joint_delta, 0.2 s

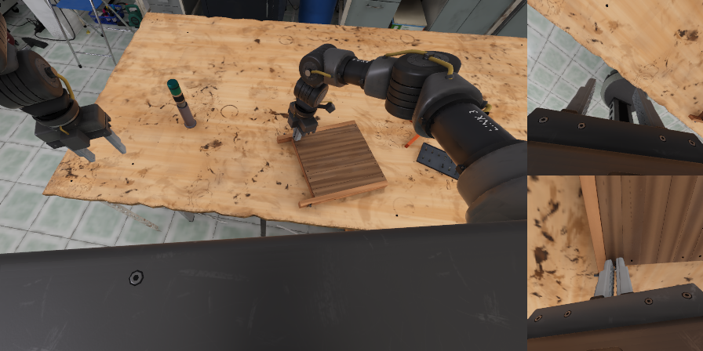R joints 73 13 -98 57 -69 -5 24, 589 -154 53, -2 6 -100, -94 -34 0, 6. L joints 104 55 -106 126 -82 4 -4, 419 351 268, 0 0 -100, 26 -96 0, 60. Torso joints 811. Base. Camera 112 -3 725, 44 -3 -90, -6 -100 0

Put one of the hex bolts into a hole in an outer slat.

R489519519473520565451494 L500500500499500500499500 B500500500
